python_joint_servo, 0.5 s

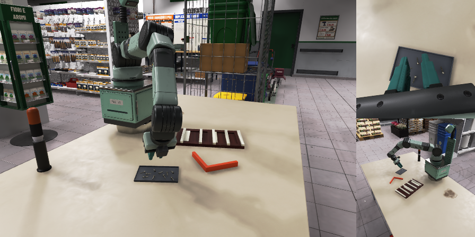R joints 36 73 -18 65 16 84 -9, 334 -359 80, -44 46 -78, 72 69 0, 24. Camera 700 -980 450, -39 86 -32, 91 41 0
arm.servo_j([0.620, 1.268, -0.319, 1.138, 0.286, 1.470, -0.162])
arm.gripper.move(0.024)

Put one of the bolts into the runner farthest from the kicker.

arm.servo_j([0.683, 1.527, -0.296, 0.765, 0.281, 1.756, -0.101])
